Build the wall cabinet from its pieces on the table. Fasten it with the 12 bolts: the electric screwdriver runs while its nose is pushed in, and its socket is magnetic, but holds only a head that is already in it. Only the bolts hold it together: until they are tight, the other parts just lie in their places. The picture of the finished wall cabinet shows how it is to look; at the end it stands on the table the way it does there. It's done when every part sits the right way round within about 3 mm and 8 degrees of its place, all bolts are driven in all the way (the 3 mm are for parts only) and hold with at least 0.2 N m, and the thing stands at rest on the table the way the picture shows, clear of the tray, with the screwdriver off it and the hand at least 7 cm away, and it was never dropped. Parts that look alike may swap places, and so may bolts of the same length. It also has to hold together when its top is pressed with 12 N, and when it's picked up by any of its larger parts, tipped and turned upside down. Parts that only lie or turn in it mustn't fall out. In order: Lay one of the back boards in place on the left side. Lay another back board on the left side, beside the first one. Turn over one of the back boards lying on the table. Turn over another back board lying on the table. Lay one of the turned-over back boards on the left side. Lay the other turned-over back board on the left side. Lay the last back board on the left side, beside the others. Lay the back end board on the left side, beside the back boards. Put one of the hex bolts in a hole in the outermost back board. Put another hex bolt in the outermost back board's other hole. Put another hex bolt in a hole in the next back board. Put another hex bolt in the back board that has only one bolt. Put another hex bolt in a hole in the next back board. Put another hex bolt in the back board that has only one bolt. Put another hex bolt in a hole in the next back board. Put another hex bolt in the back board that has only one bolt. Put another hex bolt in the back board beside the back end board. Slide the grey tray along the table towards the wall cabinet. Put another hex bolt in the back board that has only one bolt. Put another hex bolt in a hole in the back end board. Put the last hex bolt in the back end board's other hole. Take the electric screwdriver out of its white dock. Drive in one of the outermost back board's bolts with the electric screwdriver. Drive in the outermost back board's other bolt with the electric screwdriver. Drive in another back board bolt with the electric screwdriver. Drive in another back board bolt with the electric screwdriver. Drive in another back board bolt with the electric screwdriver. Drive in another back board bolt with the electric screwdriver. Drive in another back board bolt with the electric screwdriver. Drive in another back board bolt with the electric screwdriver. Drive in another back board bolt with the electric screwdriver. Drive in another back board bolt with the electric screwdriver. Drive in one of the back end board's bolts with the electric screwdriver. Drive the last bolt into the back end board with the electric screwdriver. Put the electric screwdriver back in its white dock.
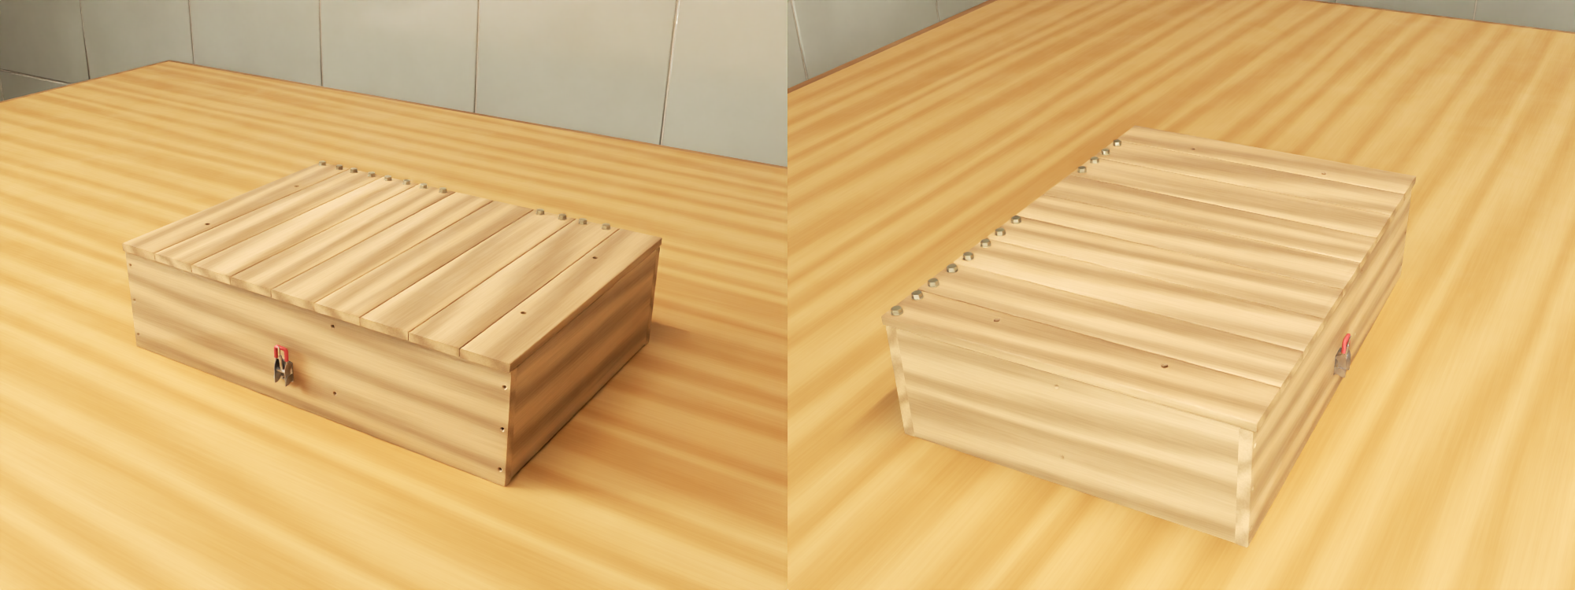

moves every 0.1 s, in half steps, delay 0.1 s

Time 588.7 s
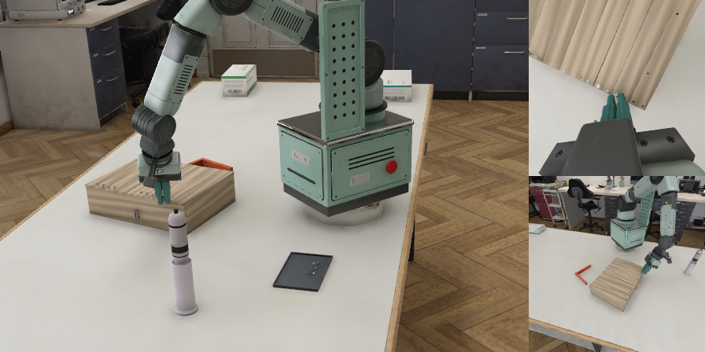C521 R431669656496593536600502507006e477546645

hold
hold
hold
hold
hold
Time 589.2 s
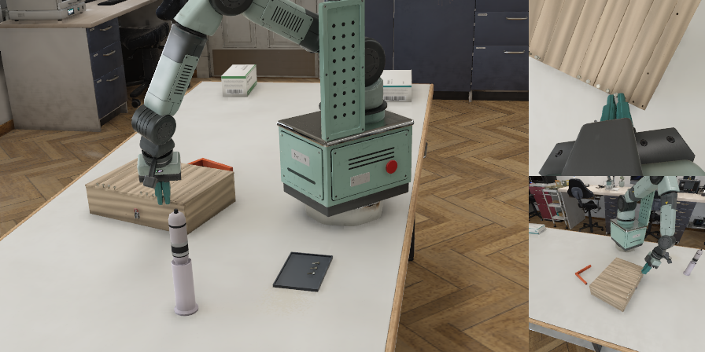C521 R431669656496593536600502507006e477546645

hold
hold
hold
hold
hold
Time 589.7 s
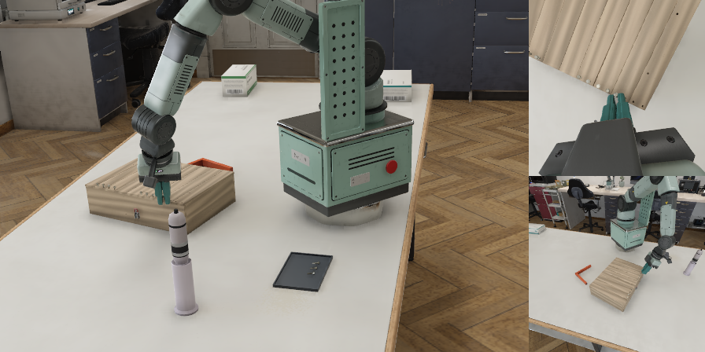C521 R431669656496593536600502507006e477546645

hold
hold
hold
hold
hold
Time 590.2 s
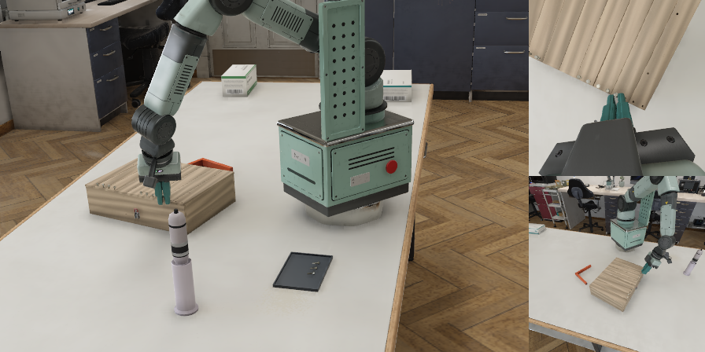C521 R431669656496593536600502507006e477546645

hold
hold
hold
hold
hold
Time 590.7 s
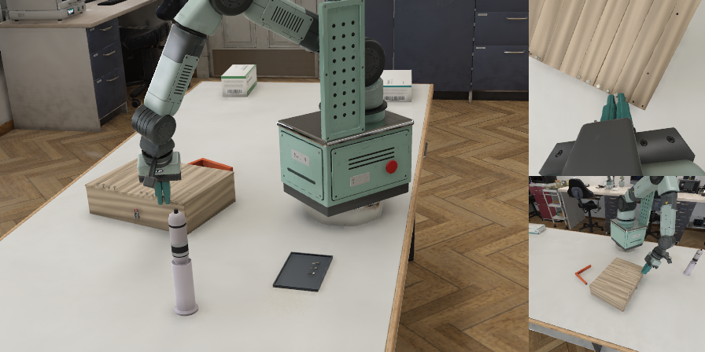C521 R431669656496593536600502507006e477546645

hold
hold
hold
hold
hold
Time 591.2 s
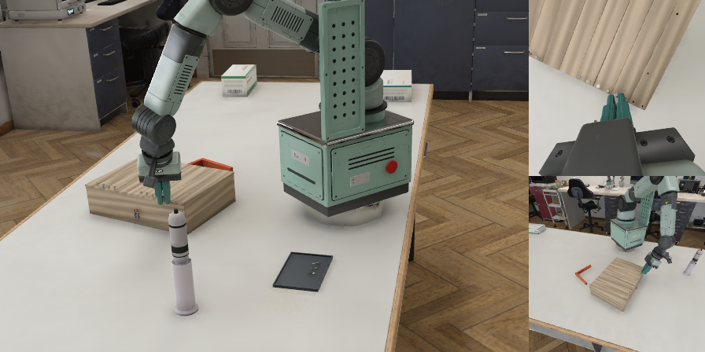C521 R431669656496593536600502507006e477546645

hold
hold
hold
hold
hold
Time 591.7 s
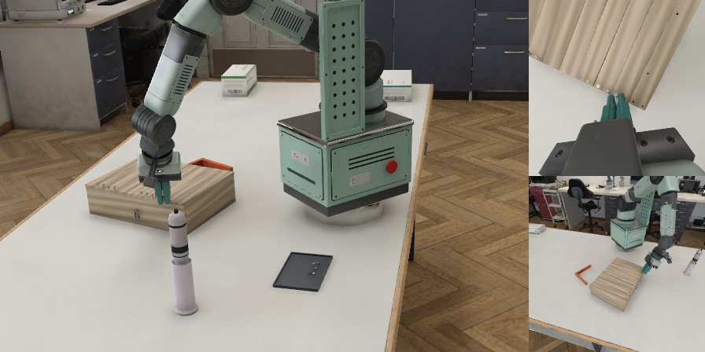C521 R431669656496593536600502507006e477546645

hold
hold
hold
hold
hold
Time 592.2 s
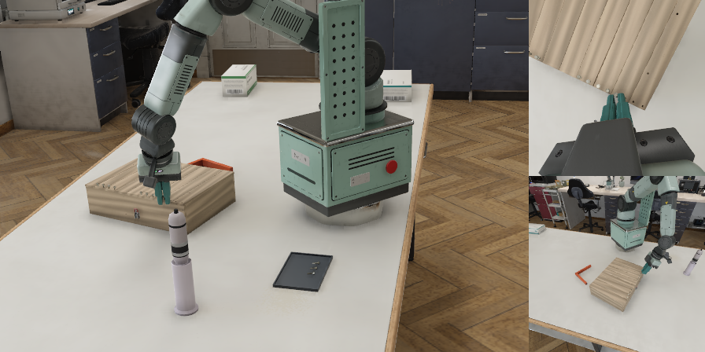C521 R431669656496593536600502507006e477546645

hold
hold
hold
hold
hold
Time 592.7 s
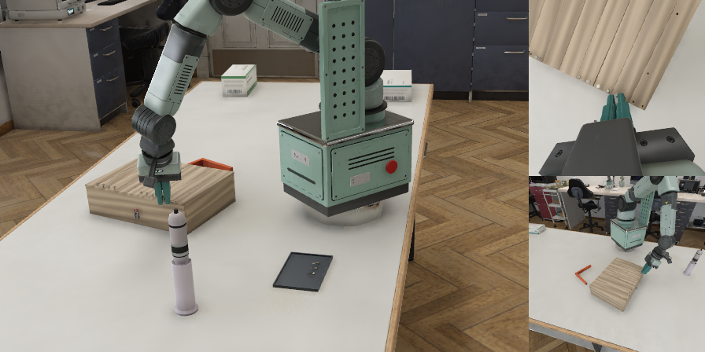C521 R431669656496593536600502507006e477546645

hold
hold
hold
hold
hold
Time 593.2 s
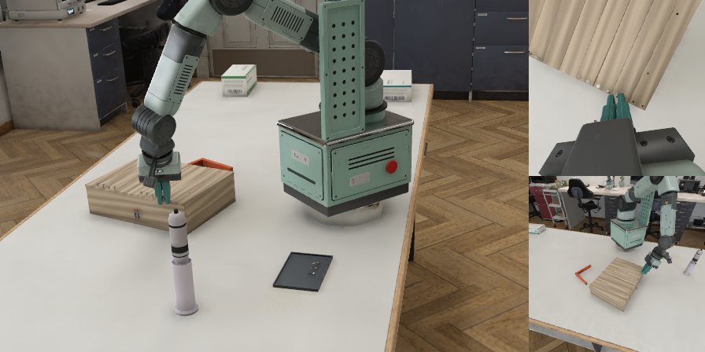C521 R431669656496593536600502507006e477546645

hold
hold
hold
hold
hold
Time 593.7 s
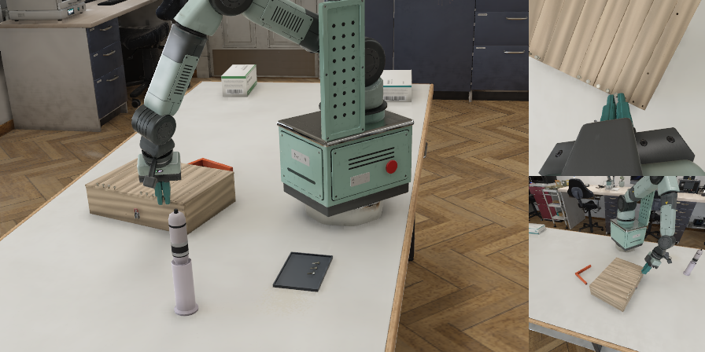C521 R431669656496593536600502507006e477546645

hold
hold
hold
hold
hold
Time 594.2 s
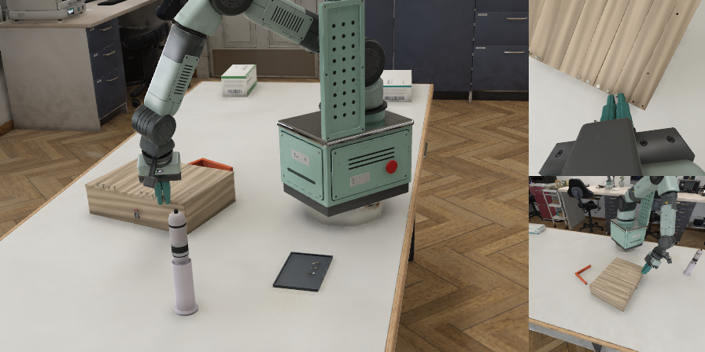C521 R431669656496593536600502507006e477546645

hold
hold
hold
hold
hold
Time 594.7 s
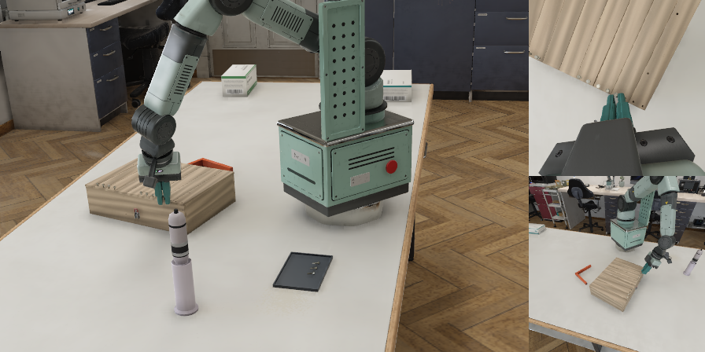C521 R431669656496593536600502507006e477546645

hold
hold
R500500500
R500498500
hold
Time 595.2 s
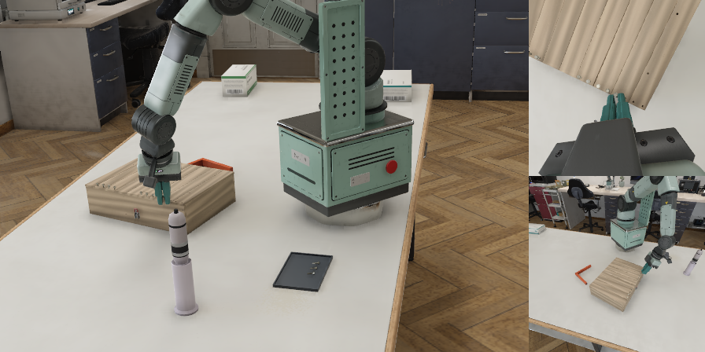C521 R431668656496593536600502507006e477546645

R500498500500500500515
R500500500500500500504
hold
R504500503
R502498502
